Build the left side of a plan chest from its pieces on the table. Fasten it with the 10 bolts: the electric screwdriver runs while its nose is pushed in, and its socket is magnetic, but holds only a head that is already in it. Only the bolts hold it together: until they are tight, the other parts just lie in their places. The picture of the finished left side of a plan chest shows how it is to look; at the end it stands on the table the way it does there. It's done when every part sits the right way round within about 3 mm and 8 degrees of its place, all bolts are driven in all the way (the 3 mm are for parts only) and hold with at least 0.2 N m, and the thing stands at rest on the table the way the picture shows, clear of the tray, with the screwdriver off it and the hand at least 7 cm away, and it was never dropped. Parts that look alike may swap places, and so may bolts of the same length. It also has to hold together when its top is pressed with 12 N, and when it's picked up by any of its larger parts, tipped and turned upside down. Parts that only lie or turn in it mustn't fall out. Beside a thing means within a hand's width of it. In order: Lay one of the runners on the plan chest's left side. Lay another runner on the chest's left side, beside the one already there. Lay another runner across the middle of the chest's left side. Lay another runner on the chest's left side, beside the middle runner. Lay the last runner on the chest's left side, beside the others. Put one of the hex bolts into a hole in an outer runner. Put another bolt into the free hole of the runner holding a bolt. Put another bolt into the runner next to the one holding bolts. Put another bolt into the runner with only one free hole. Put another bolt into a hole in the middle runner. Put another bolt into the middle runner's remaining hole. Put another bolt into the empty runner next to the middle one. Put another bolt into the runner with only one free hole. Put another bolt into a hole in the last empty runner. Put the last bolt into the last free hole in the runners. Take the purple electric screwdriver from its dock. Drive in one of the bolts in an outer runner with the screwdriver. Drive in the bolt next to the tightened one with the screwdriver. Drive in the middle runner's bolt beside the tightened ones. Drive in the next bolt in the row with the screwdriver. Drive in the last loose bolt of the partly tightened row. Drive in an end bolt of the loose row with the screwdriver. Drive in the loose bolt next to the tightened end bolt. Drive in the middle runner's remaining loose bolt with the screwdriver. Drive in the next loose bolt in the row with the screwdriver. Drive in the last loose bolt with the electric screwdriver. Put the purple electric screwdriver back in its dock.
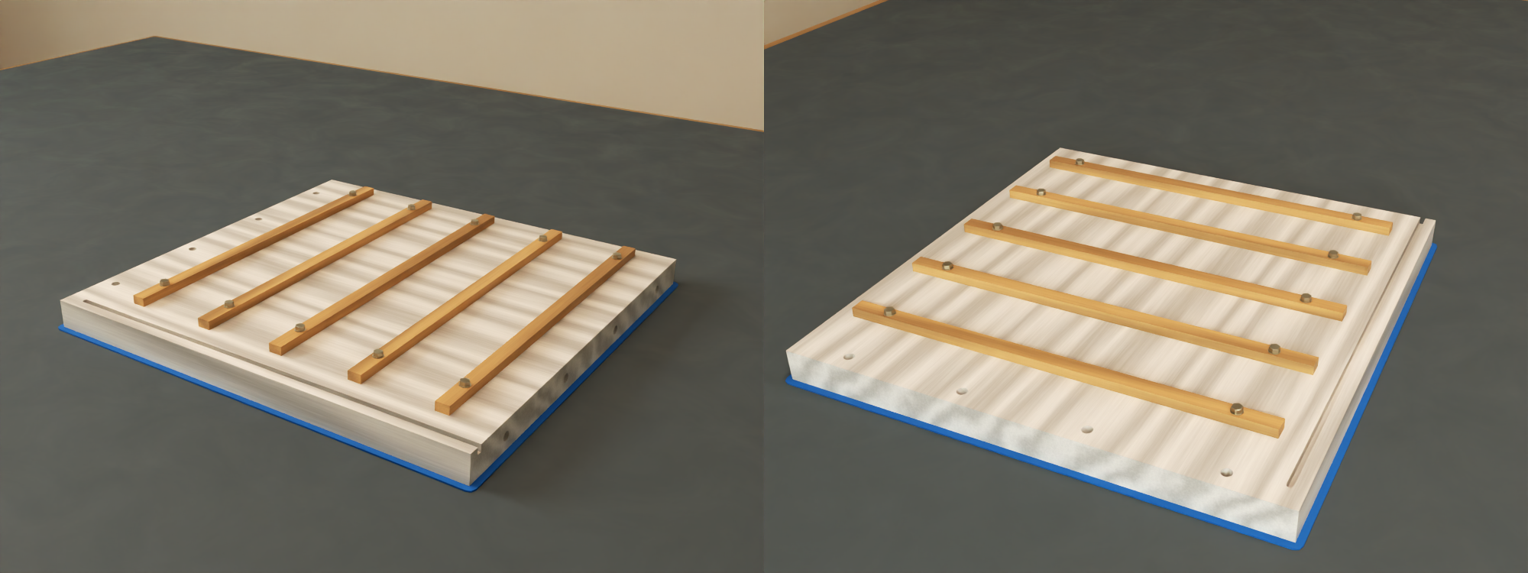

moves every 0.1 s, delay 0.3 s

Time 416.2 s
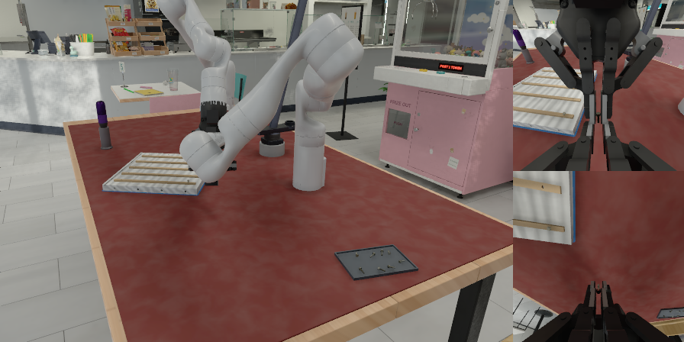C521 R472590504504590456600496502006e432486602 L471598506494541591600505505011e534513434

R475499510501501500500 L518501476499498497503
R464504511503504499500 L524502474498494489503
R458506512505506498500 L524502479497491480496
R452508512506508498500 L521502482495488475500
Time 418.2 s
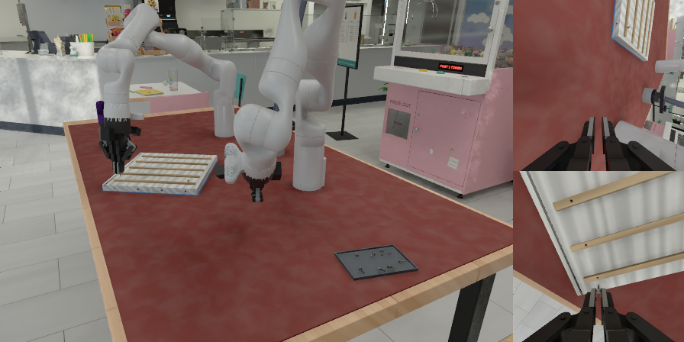C521 R393607521496598482591496459006e399503611 L500601478495572569491430571010e530479456

R500499499 L516503488495478480500
L515503487494478481500
L515503488494477482500
L515502488494476482500
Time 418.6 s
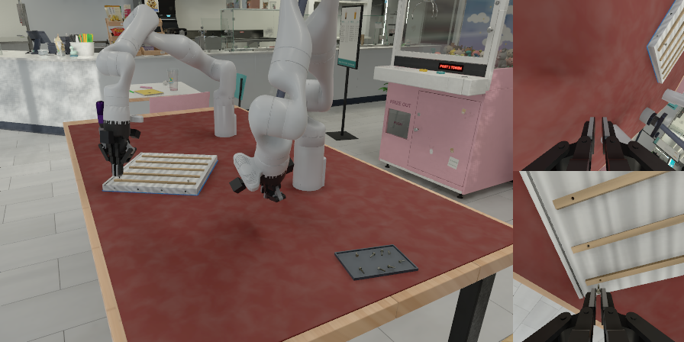C521 R393607521495598482591497459006e399503611 L506603474496577563453443567010e527476460

L516502489495476483500
L516501487494476484500
L517502488494476484500
L516502488494475484500
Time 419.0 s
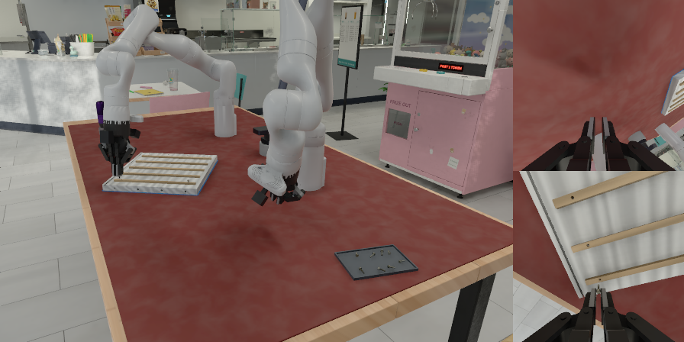C521 R393607521495598482591497459006e399503611 L513605467497584554417468545010e524472465

L517502488495474485500
L515501488495475486500
L515501489494475486500
L515502489494474487500
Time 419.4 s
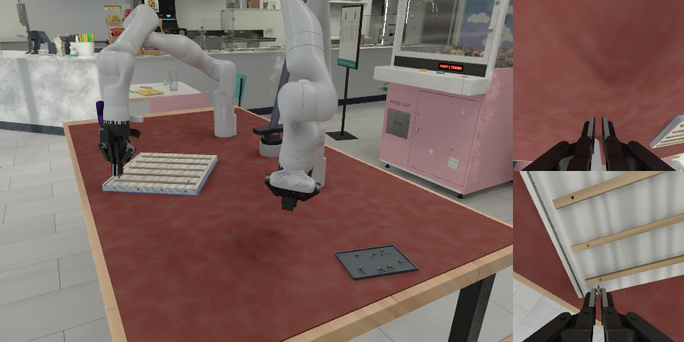C521 R393607521495598482591497459006e399503611 L520606461498588547401492511010e522470468

L516502489494473488500
L516502488494473488500
L515502488494473489500
L514503488494473489500
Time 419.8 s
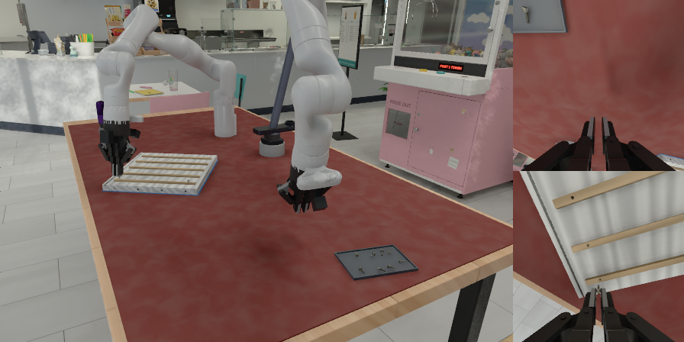C521 R393607521495598482591497459006e399503611 L527607455499592539405511472010e519469470

L515503488494472490500
L515502489494472491500
L516502490495472492500
L515501490495472492500
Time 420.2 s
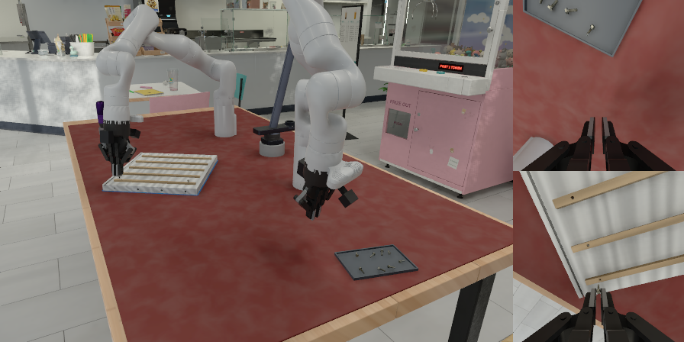C521 R393607521495598482591497459006e399503611 L534608449500595531427521435010e517469471

L516502488494472492500
L515503488494472493500
L515504489494471494500
L515503489494471495500
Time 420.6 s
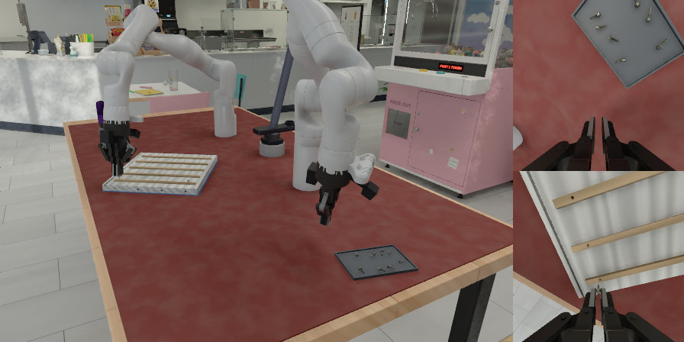C521 R393607521495598482591497459006e399503611 L541609444500597523463522410010e515469471

L516503489493471496500
L516503489493471496500
L517504489494471497500
L518504487494471498500
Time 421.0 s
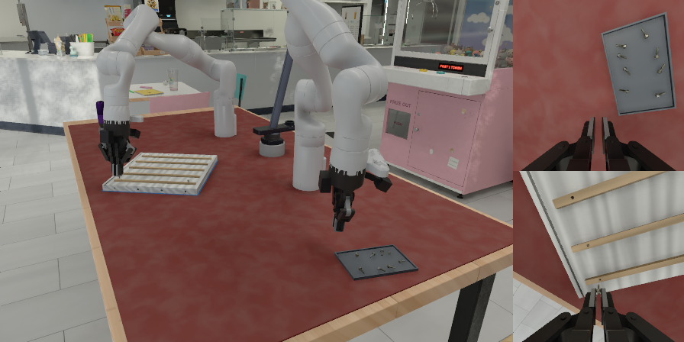C521 R393607521495598482591497459006e399503611 L548610440500599516501516401010e514471470

L521505485494472498500
L521508485495479499500
L521512485497487500500
L514511489
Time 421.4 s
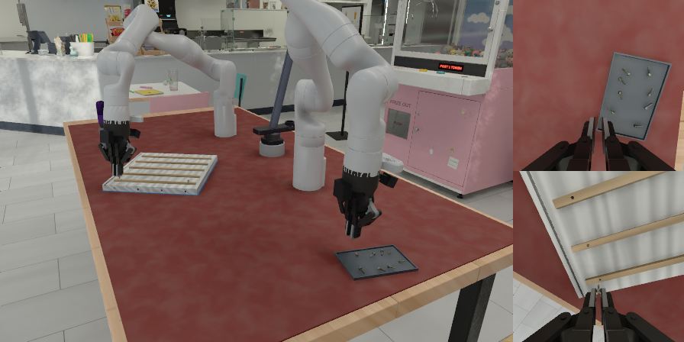C521 R393607521495598482591497459006e399503611 L557612434500600506548505413010e515473467

L505509496500499500500
L501505500
R500500500
L499500500
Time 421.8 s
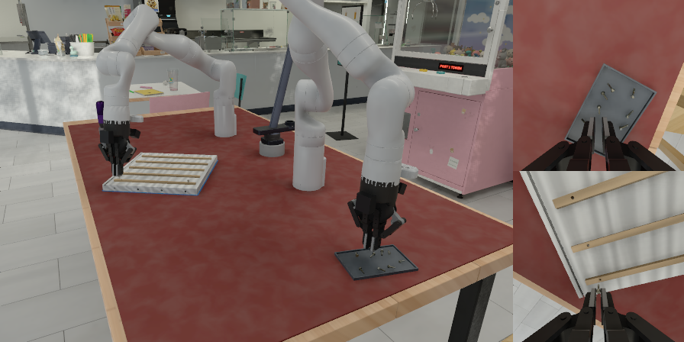C521 R393607521495598482591497459006e399503611 L564616429499600502562502422010e518478460

hold
hold
hold
hold
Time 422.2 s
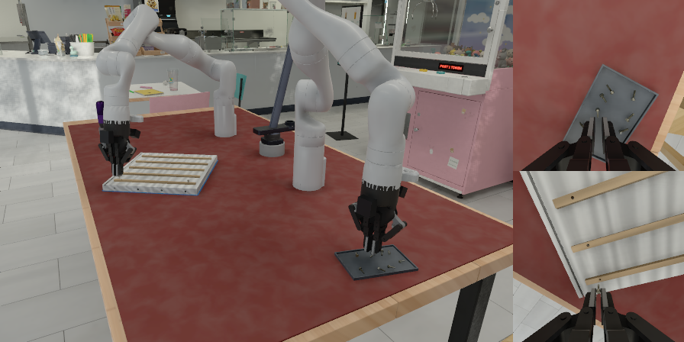C521 R393607521495598482591497459006e399503611 L564617429500600502562502422010e518478460

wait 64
R501500500 L500501500499498500500
R502500501 L501503500499495500500
R502501502499500500500 L501504500499494499500
R502501503 L501506500500494499500
R501502503 L500506500500495500500
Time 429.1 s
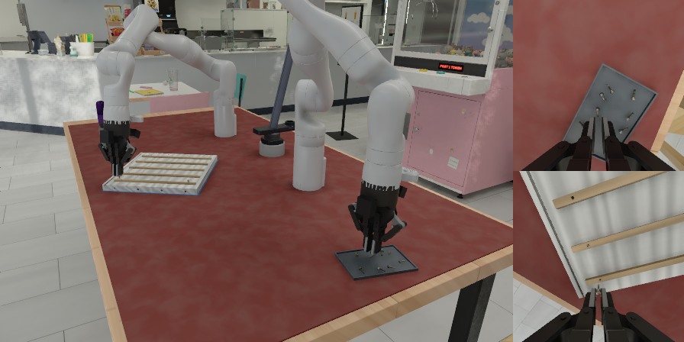C521 R393607521495598482591497459006e399503611 L564617429500600502563502422010e518478460

L501506501500498500500
R500501500 L500505500
R500502500 L499504500
L500503500
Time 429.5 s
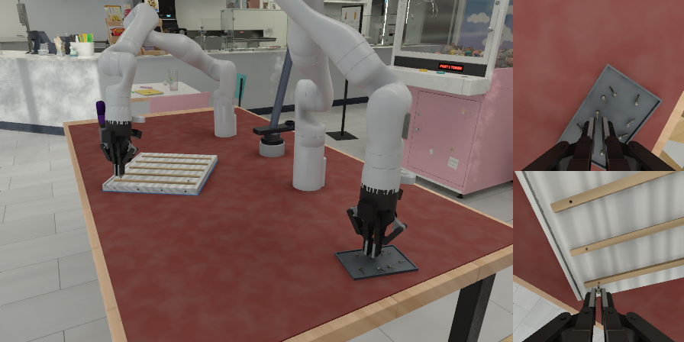C521 R394608522495598481591497459006e399501612 L565620429500600501570501428010e518480458

L500502500500500500490
hold
hold
hold
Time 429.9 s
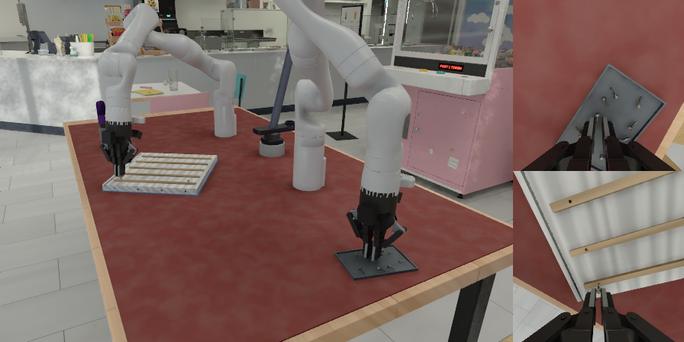C521 R394608522495598482591497459006e399502612 L564621429500600501570501428010e518480458

hold
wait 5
Re504497499
hold
hold
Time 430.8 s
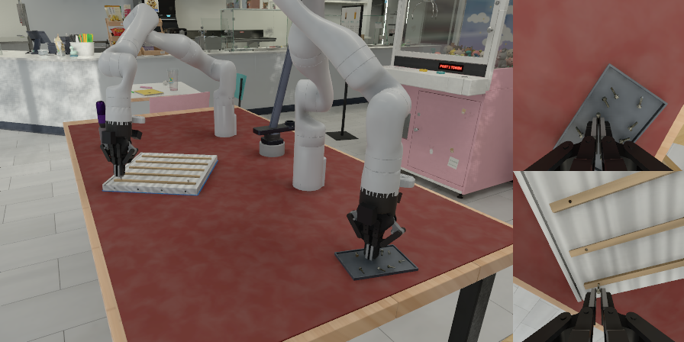C521 R394608522495598482591497459006e399502612 L564621429500600501570501428002e518480458

hold
hold
hold
hold
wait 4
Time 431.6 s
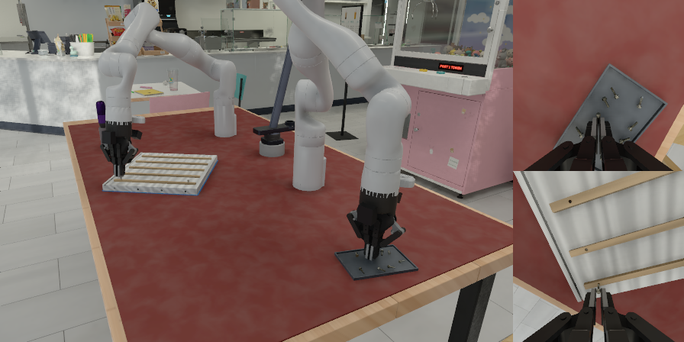C521 R394608522495598482591497459006e400501612 L564621429500600501570501428002e518480458

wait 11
R501500500500500499500
hold
R500502500
hold
R499503500
R500502500
R500503500
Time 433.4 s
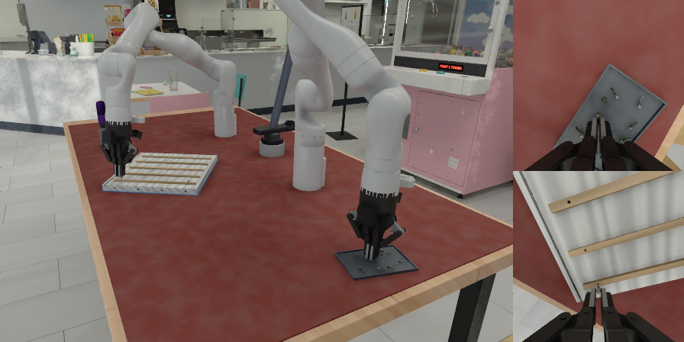C521 R394609522496598482591496459006e399502612 L564621429500600501570501428002e518480458

R500502500
R500502500
R500502500
hold
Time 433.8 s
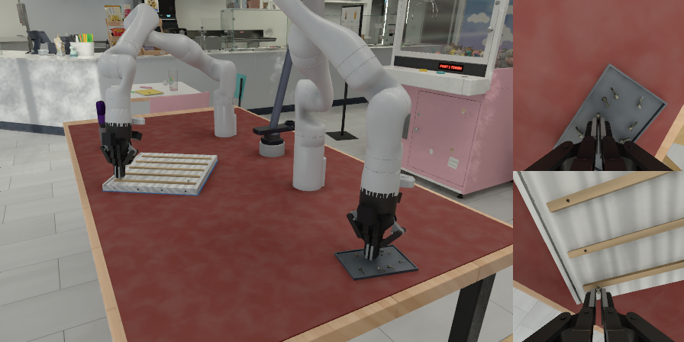C521 R394610522496598481591496459006e399502611 L564621429500600501570501428002e518480458

hold
hold
hold
hold
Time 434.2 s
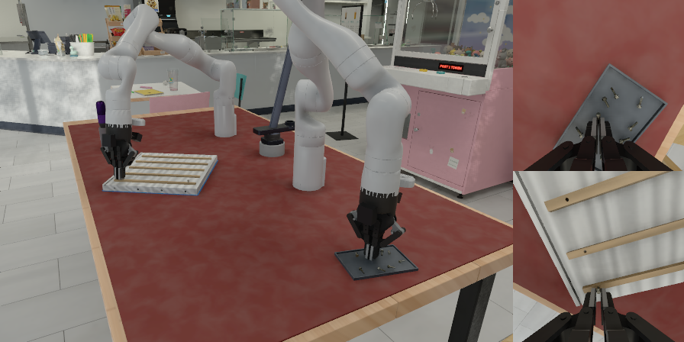C521 R394611522496598482591496459006e399502611 L564621429500600501570501428002e518480458

hold
hold
hold
hold
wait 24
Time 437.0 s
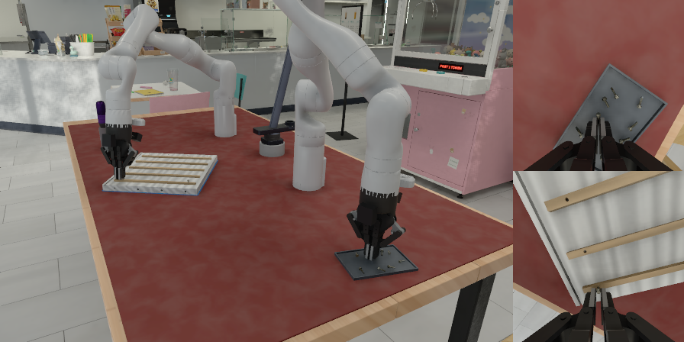C521 R394610522496598482591496459006e399502611 L564621429500600501570501428002e518480458

R500500500500500500514 L500499500
R500500500500500500506 L499495500
R500499500 L494488502
R501496500 L486483507500501500500
R504492498500502499500 L478483513501507501500
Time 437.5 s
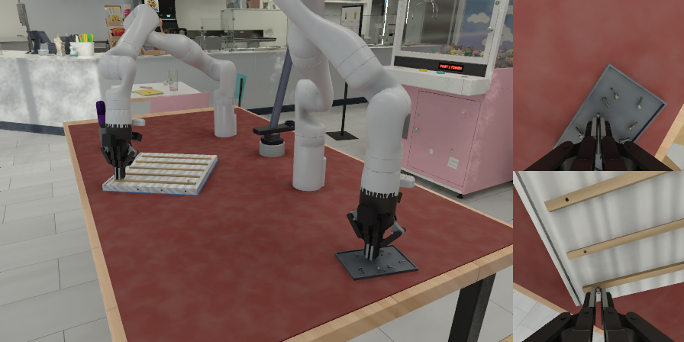C521 R394610522496598482591496459006e399502611 L564621429500600501570501428002e518480458

R511487495499507498500 L471487516502517503500
R516487493499514497500 L470491516503524505500
R515489492499522495500 L474493514504528506500
R511492494499527493500 L478494512503528507500
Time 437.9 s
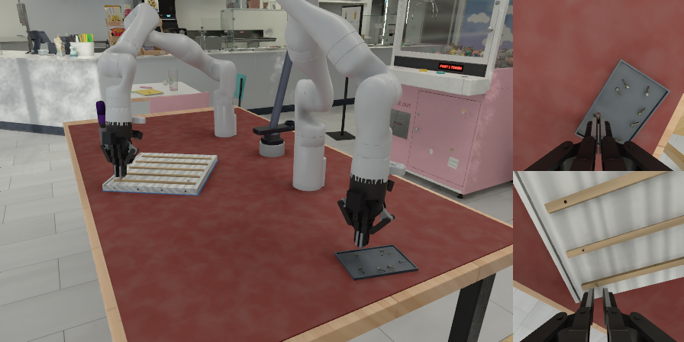C521 R396607521497598481589494455012e400501611 L556614434498600502560503420002e514473467

R509494494499529493500 L480496511502528508500
R509495495499528493500 L480497511502527508500
R510496495499528492500 L480496511501527508500
R508495495499529493500 L480497511500527509500
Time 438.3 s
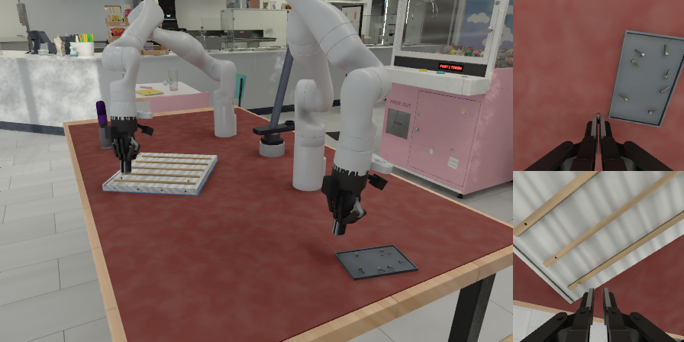C521 R399603518498598481565487426012e405498609 L545612439491599508522510403002e518469471

R509495494499528493500 L481497512500527509500
R510496494500528492500 L480497512500527509500
R508496496500529492500 L480497512499527510500
R509496495500529492500 L480497512498527511500
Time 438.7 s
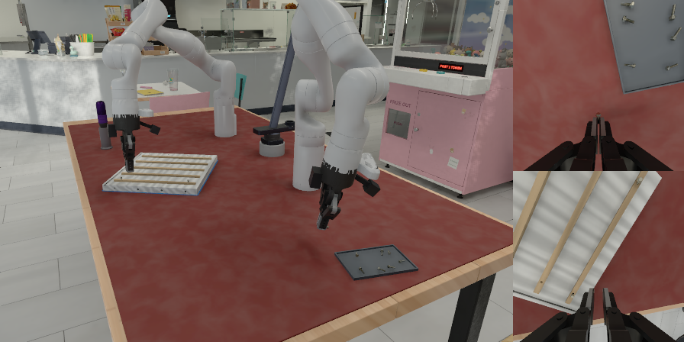C521 R402602517500598480527480406012e409496608 L535610444484598514481511403002e523466473

R511495494501528492500 L480497513497527511500
R510495495501528492500 L481497513497526511500
R509496497501528492500 L480497512497525512500
R510496497501528492500 L480497510496525512500
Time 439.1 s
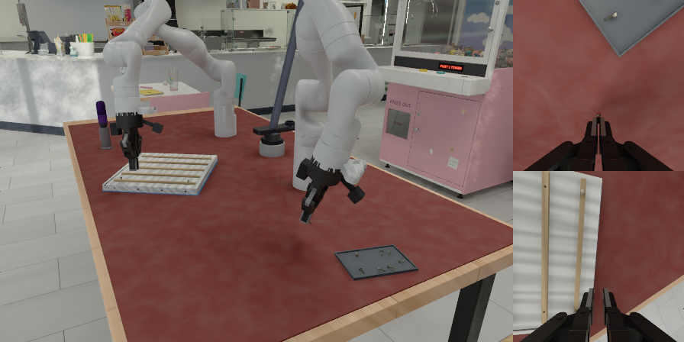C521 R405600517503598480483480403012e412495606 L526609449476595520442502419002e528465473

R510496496502528492500 L480497510495525513500
R509495495502528492500 L481497511495525513500
R508496495502528492500 L481497512495524513500
R510496495502528492500 L480497512494524513500
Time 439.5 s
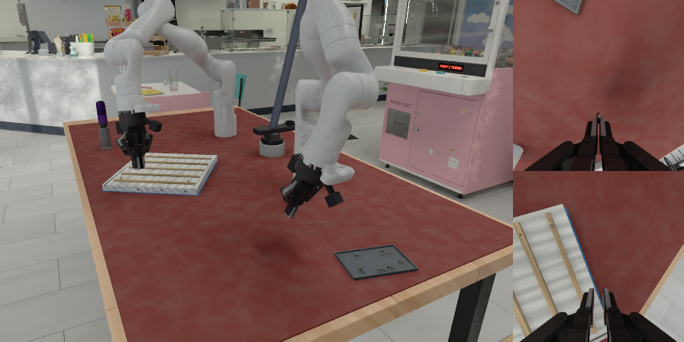C521 R410599517506598480443487419012e415494605 L517608454468592525417486446002e532465473

R510496495503528492500e515496494 L480497512493524514500
R509495495503528492500 L480497512493523515500
R510495495503528492500 L480497511493522515500
R509495495503528492500 L480497511492522515500
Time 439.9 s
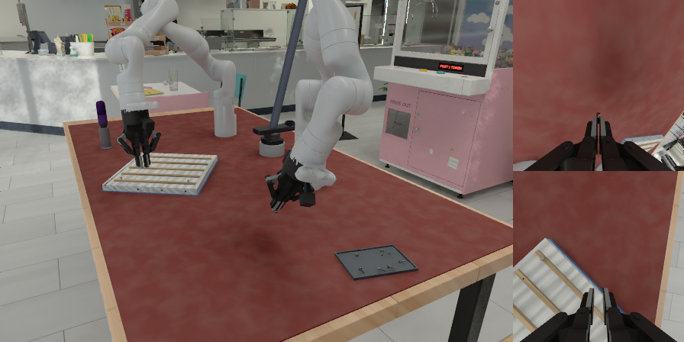C521 R414598517509598480413498450012e420492603 L507606460461587530408465481002e537465472

R510496495504527492500 L481497511492522515500
R510496495504527492500 L481497511491522516500
R511496494504527491500 L481496511491522517500
R510497495504528491500 L481496512490521517500
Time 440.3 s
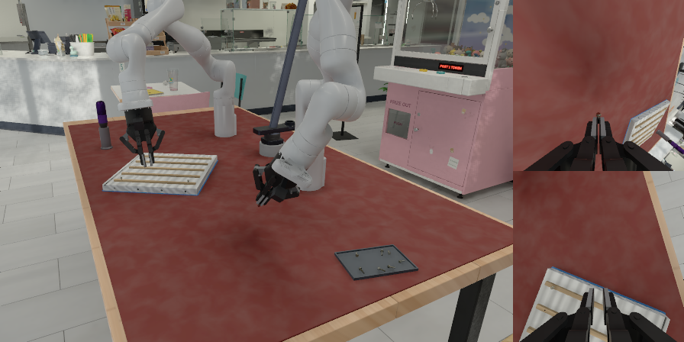C521 R420596516513597480401511490012e424491601 L499604466454582534417446517002e542467469

R510496495505528491500 L481496512490520517500
R511496496505527491500 L481497511489520517500
R508496495505527492500 L482498510489519517500
R509497495505527492500 L481498510489518517500
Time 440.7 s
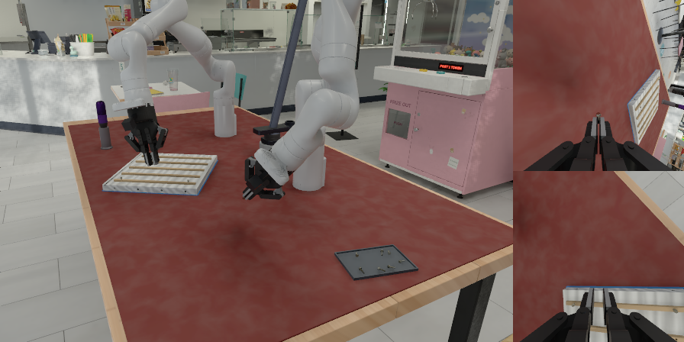C521 R425595515517597480406522526012e427491600 L491602471447576538439434545002e546469467

R511497494505526491500 L481497511489518517500
R508497495506526491500 L482497510488517517500
R508497495506526491500 L483497510488516518500
R510497495506525492500 L483497511488516518500e521518486
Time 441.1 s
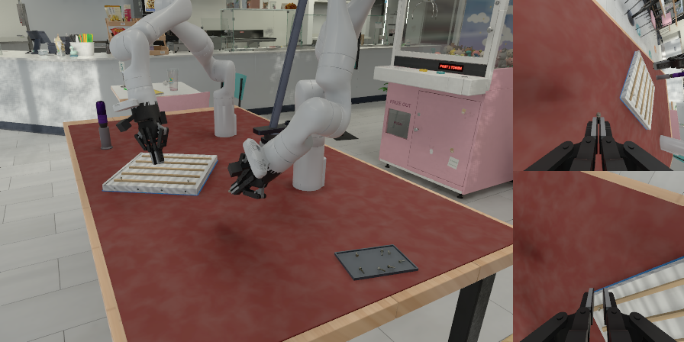C521 R432593512521596480428529563012e430491599 L483601476441568543473433569002e552473463

R508496495506525492500 L482497512488516518500
R508495495507526491500 L481497512487515518500
R509497496507526491500 L481498510487514519500
R509498495507525491500 L481498510487514519500
